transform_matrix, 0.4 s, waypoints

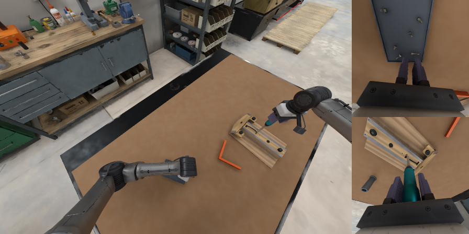R 513 -500 246, 3 1 -100, 0 100 1, 36. L 293 -52 42, 0 0 -100, 88 -48 0, 14. Base. Head 0 60. Camera 227 0 760, 50 0 -87, 0 -100 0
right matrix: -0.999 -0.004 0.032 0.513 -0.004 1.000 0.007 -0.500 -0.032 0.006 -0.999 0.246; gripper: 0.036
left matrix: 0.476 0.880 -0.003 0.293 0.880 -0.476 -0.003 -0.052 -0.004 -0.001 -1.000 0.042; gripper: 0.014
base: 0.000 0.000 0.000
head: 0.001 1.046

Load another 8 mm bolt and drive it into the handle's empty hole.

right matrix: -0.999 -0.004 0.033 0.515 -0.004 1.000 0.006 -0.500 -0.033 0.006 -0.999 0.247; gripper: 0.000
left matrix: 0.475 0.880 0.000 0.294 0.880 -0.475 0.000 -0.051 0.000 0.000 -1.000 0.043
base: 0.000 0.000 -0.001
